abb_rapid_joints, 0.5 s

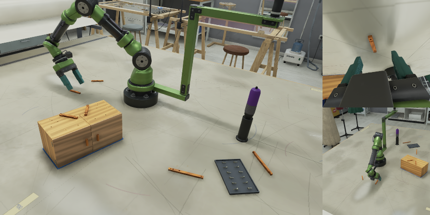R joints 54 42 -22 98 -9 93 -30, 136 -303 804, -7 55 -83, -99 -12 0, 72. Camera 879 607 1348, -75 -42 -51, -52 85 6
MoveAbsJ [54.0,41.9,-21.9,98.0,-8.9,93.5,-30.1], vmax, fine, tool0;
g_MoveTo 72.5;

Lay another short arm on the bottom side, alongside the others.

MoveAbsJ [53.2,44.8,-23.5,96.7,-7.1,93.8,-31.8], vmax, fine, tool0;
g_MoveTo 57.5;
